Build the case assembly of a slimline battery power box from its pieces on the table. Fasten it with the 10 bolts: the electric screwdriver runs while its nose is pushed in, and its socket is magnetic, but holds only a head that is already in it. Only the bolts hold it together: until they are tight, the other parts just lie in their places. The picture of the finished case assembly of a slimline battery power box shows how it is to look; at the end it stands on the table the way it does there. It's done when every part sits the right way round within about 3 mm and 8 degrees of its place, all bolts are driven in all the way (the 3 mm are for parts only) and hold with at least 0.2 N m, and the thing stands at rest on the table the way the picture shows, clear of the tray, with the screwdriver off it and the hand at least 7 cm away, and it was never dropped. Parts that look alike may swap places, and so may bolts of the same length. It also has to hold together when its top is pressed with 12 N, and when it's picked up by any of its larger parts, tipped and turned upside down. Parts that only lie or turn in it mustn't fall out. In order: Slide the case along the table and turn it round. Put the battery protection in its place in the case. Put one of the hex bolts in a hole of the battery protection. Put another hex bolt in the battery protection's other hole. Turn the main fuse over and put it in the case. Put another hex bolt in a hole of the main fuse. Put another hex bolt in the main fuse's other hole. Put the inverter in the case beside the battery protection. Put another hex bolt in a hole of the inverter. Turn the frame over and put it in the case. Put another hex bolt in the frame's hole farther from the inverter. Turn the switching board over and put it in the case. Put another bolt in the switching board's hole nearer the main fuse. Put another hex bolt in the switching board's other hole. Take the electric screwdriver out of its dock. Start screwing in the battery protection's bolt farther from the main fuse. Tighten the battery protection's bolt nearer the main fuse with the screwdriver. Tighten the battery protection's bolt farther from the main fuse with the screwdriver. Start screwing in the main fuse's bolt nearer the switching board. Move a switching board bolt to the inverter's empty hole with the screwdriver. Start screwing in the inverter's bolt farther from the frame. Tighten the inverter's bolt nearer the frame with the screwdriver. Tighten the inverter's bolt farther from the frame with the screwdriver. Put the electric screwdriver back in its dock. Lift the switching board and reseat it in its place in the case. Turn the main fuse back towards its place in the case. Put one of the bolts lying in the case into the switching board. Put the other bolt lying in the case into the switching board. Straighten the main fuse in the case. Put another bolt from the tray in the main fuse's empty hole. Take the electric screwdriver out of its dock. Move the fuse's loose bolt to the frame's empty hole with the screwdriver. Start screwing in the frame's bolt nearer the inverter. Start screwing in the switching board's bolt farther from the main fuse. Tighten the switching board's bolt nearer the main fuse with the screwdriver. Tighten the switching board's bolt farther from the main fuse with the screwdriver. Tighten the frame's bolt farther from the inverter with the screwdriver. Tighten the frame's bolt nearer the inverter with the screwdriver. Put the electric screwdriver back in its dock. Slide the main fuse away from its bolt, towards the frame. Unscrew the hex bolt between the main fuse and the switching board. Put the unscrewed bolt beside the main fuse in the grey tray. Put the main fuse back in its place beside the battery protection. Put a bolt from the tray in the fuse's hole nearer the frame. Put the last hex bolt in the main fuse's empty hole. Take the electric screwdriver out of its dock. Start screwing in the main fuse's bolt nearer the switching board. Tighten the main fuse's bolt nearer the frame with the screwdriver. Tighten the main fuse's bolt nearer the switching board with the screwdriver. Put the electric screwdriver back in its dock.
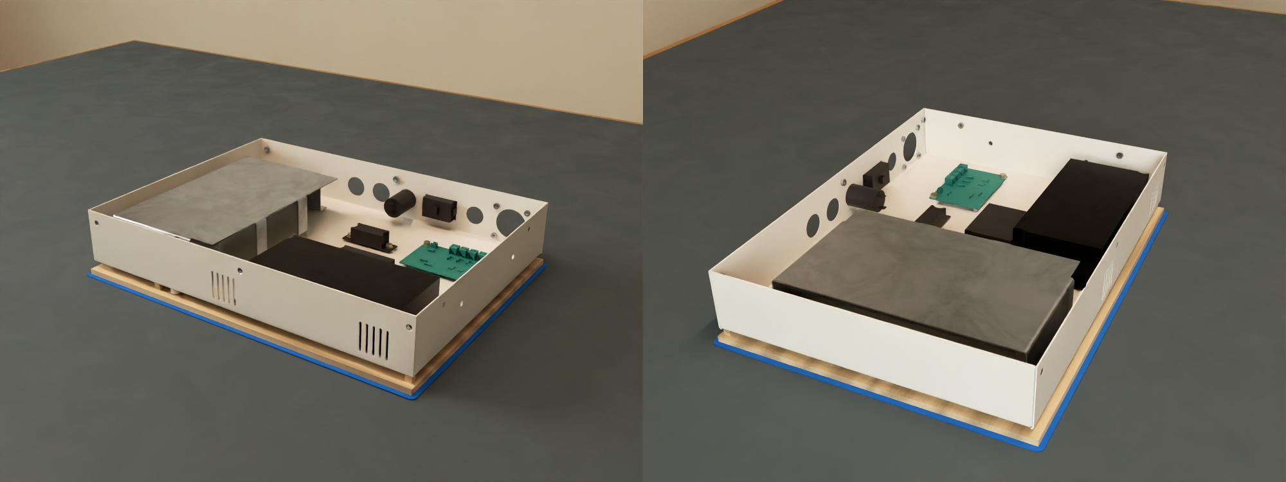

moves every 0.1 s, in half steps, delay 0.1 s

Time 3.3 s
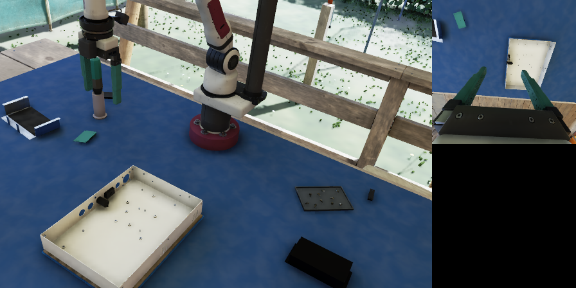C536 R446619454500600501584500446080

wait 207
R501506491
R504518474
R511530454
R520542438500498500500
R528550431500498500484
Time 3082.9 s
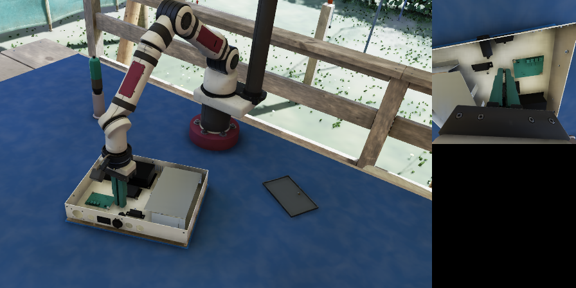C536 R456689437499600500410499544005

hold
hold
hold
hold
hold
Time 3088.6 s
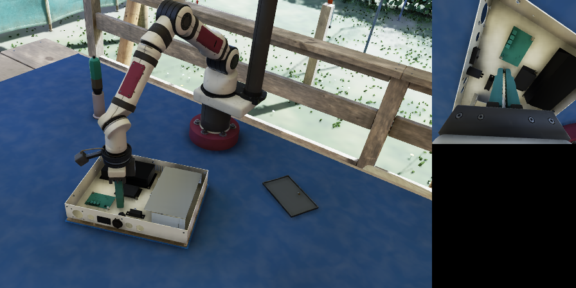C536 R456689437500600502485498599005

hold
hold
hold
hold
hold
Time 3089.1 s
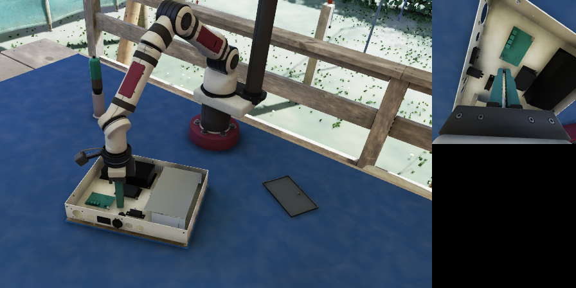C536 R456689437500600502485498599005

hold
hold
R500500500
R500500500499500502515
R500502500499500502507
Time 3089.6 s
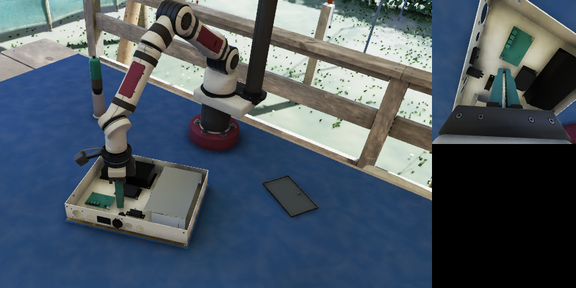C536 R456689437499600501485499599005

hold
R500500500500500500496
hold
hold
R500500500500502500496
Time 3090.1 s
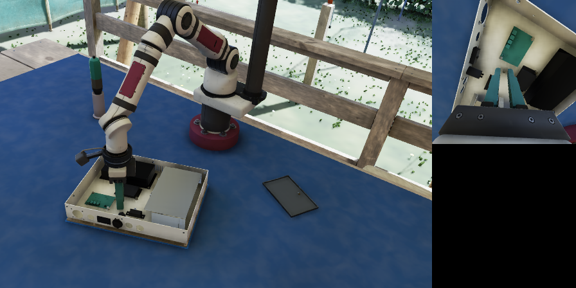C536 R456689437499600501484499599016

hold
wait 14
R501498498
hold
R500500500
hold
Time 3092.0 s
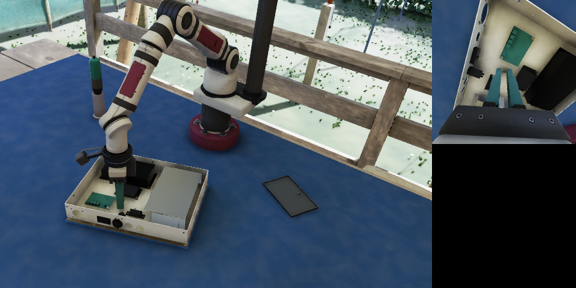C536 R456689437499600501485499599012

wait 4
R500500500500516500500
R500500500500538500500
R500500500500566500500
R500500500501588498500
R499500502501598498500
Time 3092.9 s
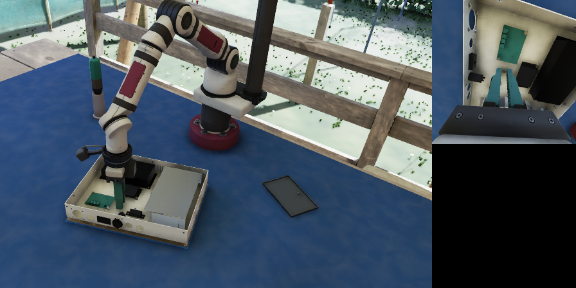C536 R457689437499600501513499599012

R499500502500600500500
R500500500502602501500
R500500500502602501500
R500500500500600500500
R500500500500600500500
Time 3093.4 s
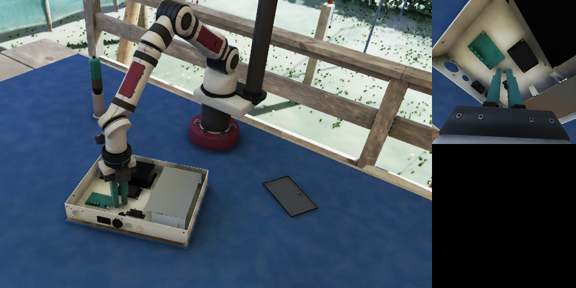C536 R457689437500600502588499548012

R500500500501602498500
R501500498501602498500
R500500500500600500500
R502500501502600501500
R500500500500602500500
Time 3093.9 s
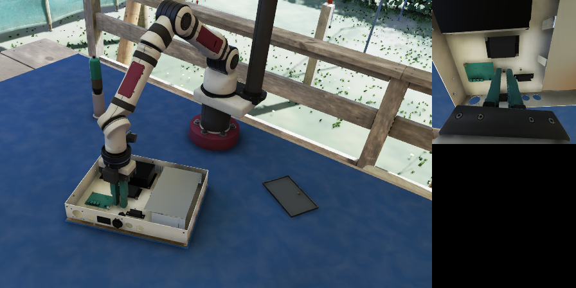C536 R457689437501600501590499457012

R500500500500602500500
R500500500501602498500
R500500500501602498500
R500500500500602500500
R500500500500600500500
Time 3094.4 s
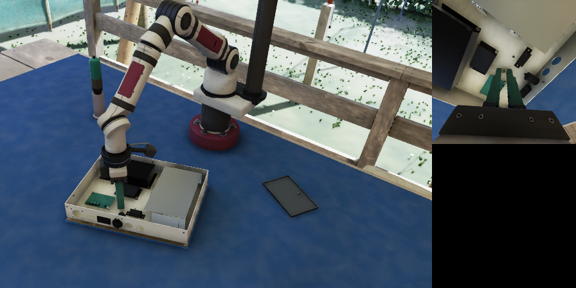C536 R457689437501600500517500401012

R500500500500600500500
R500500500502602501500
R500500500502602501500
R500500500500600500500
R500500500500600500500
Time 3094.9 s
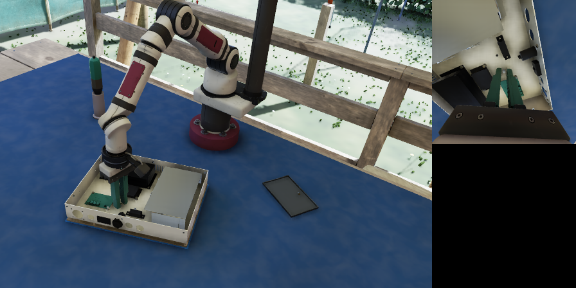C536 R457690437500600500430500429012

R498500499500600500500
R498500499500602500500
R500500500500600500500
R502500501500584500500
R500500500502562501500
